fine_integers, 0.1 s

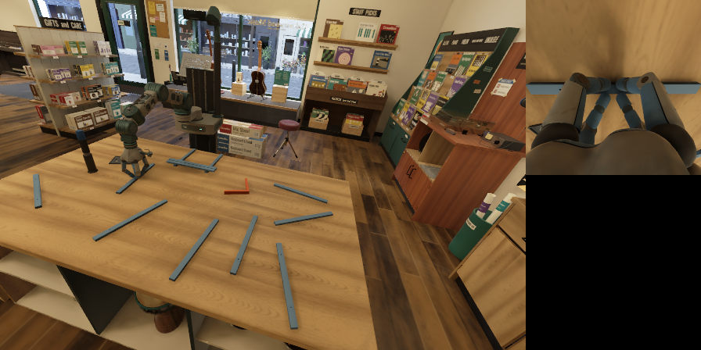R 733 -56 25, 0 0 -100, 69 -72 0, 21, tips 0 -19 157, 20 0 157, 0 20 157, -21 0 158. Base. Camera 1686 661 695, -86 -4 -51, -10 99 10
73305,-5629,2470,-29164,-11673,-51,2087,0,-1939,15748,1961,0,15706,0,2049,15728,-2052,0,15752,0,0,0

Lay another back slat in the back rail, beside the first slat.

73312,-5627,3657,-29167,-11681,-56,622,0,260,14545,-937,0,13903,0,-951,13828,1046,0,13849,0,0,0
